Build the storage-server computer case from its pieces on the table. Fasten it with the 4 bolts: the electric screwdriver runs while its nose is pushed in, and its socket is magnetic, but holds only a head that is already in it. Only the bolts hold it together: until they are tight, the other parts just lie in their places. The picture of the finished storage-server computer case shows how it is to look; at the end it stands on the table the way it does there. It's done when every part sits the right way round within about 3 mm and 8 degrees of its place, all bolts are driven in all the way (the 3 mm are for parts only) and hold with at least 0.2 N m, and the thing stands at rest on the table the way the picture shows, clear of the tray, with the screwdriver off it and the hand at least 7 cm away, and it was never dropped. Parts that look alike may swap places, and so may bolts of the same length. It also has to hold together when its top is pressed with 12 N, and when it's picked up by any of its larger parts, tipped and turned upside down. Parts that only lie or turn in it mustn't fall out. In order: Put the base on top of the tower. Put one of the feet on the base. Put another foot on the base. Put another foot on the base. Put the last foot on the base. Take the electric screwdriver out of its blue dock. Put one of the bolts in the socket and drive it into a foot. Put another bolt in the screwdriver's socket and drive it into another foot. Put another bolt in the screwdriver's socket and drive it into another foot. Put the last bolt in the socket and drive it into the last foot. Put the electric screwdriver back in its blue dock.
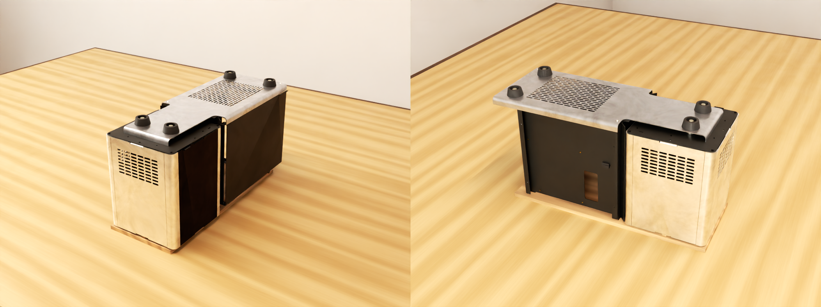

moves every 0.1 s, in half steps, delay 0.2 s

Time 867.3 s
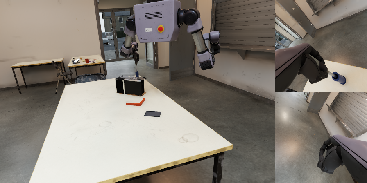C520 R667574653501600501547499588000t516541608i521551608m505544569r489541561l473538555e623569572 L491591776500600503453503412024t515481624i521443625m505440626r488456558l472460551e468551675

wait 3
L501504502
L501514502
L501528502
L501542502
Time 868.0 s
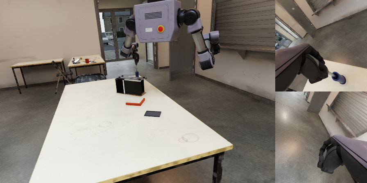C520 R667574653501600501547499588000t516541608i521551608m505544569r489541561l473538555e623569572 L491591776500600503453502412024t515481624i521443625m505440626r488456558l472460551e468551675

L501552502
L502552499
L500550500
L500552500
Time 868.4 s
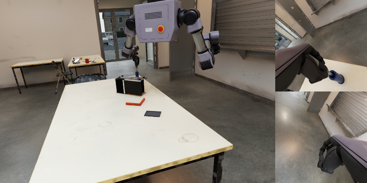C520 R667574653501600501547499588000t516541608i521551608m505544569r489541561l473538555e623569572 L491602777500600502453502412024t515481624i521443625m505440626r488456558l472460551e471552674

L500544500t503457482
L499528498
L499514498
hold
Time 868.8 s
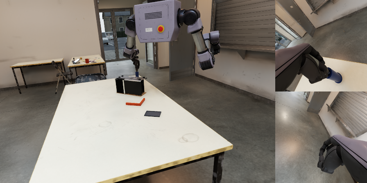C520 R667574653501600501547499588000t516541608i521551608m505544569r489541561l473538555e623569572 L491612776500600502453502412024t515481624i521443625m505440626r488456558l472460551e475553675

hold
hold
Lm500521488
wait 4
L499502503
L499506503
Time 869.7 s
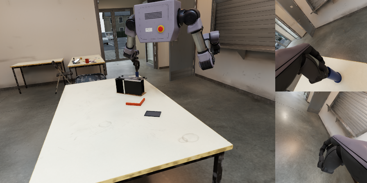C520 R667574653501600501547499588000t516541608i521551608m505544569r489541561l473538555e623569572 L491613776500600503453502412024t515481624i521443625m505440626r488456558l472460551e475553675

L501506502
L501506502
L501506502i499515493
L501508502
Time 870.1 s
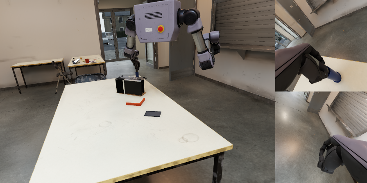C520 R667574653501600501547499588000t516541608i521551608m505544569r489541561l473538555e623569572 L491614776500600503453502412024t515481624i521443625m505440626r488456558l472460551e476553675

L500508500i499515494
L500496500
L502496499
hold
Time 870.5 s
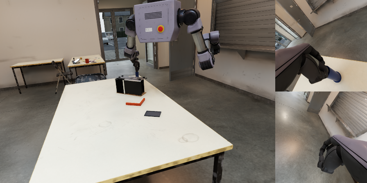C520 R667574653501600501547499588000t516541608i521551608m505544569r489541561l473538555e623569572 L491616776500600503453502412024t515481624i521443625m505440625r488456558l472460551e477553675

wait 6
Lt502458484m500520489
L503500501t500479495i500507497m500510495r500500499
Lt500501500i500499500m500501500r500500499
Lm500499500r500501500
Li500499500r500501500
Lt500499500i500499500m500499500r500500499
Lt500499500i500498500m500498500r500500499
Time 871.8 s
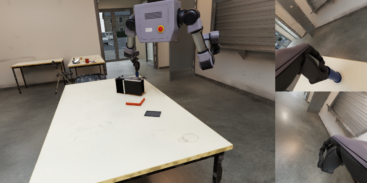C520 R667574653501600501547499588000t516541608i521551608m505544569r489541561l473538555e623569572 L491615777500600503453503412028t516484624i521442625m505439626r488456558l472460551e477553675

Lt499502499i501494500m500494499r500501500l500500501
Lt499502500i501488500m500490500r500501502l500501504
Lt499503500i501486500m500488500r500503505l500501504
Lt498505500i501486500m500488500r500502505l500501505
Lt498507500i501488500m500489500r501504508l500501504
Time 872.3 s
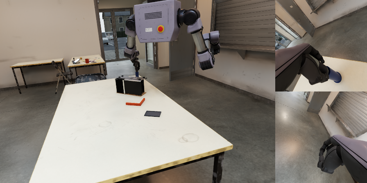C520 R667574653501600501547499588000t516541608i521551608m505544569r489541561l473538555e623569572 L491615777500600503453503412037t516486624i522435625m505433625r488457559l472461552e477553675

Lt498509500i501490500m500491500r500503508l500501504
Lt499507500m500494500r500502508
L500506496
Lr500500504
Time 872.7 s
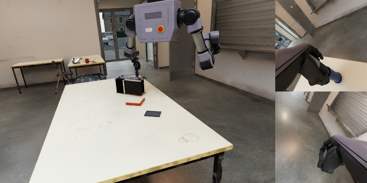C520 R667574653501600501547499588000t516541608i521551608m505544569r489541561l473538555e623569572 L491615777500600503453503412058t515493624i523420625m505420626r489460564l473462558e477553675

Lt500500501
Lt500499501r500500501
Lt501498501
Lt501497500r500500499
Lt501497500
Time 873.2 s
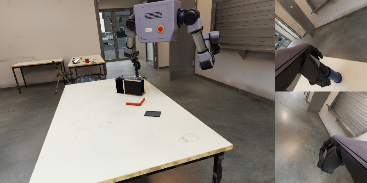C520 R667574653501600501547499588000t516541608i521551608m505544569r489541561l473538555e623569572 L491615777500600503453503412067t514498625i524416625m505416625r489461570l473462559e477553675

Lt500497500r500500498
Lt500497500r500500499
Ri500500501 L501500497t500503500i501495500m500495500
Rt499494501i500506501m500500502r500500502l500500502 L501486497t499505500r500500499
Rt499486501i501515501m500500504r500499504l500499503 L498464497t499505500r500500498
Rt500483501i502518501m500500505r500499504l500499504 L495434499t499503500
Rt500487500i501513500 L496416498t500500499r500500498
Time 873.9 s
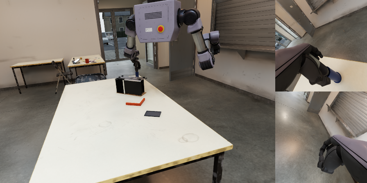C520 R667574653501600501547499588000t516540608i521552609m505544569r489541562l473538556e623569572 L492614776500600503453502412071t515498625i524412625m505412625r489460569l473462559e476553675

Rt500493500 L499406498t500498500
L503410501t500497500
L504406502t500497500
L501412502t500497500
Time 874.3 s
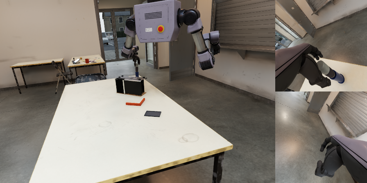C520 R667574653501600501547499588019t516523608i523570609m505544574r489540566l473537559e623569572 L491598776500600503453503412073t515499624i524411625m505411625r489460566l473462559e470552674

L498432501
L498458501
L500482500
hold
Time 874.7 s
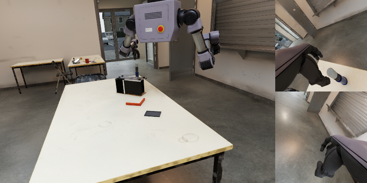C520 R667574653501600501547499588020t515522609i523570609m505544574r489540566l473537559e623569572 L491580776500600503453503412070t515496624i524411625m505411625r489460566l473462559e465548676

hold
L500500500
hold
hold
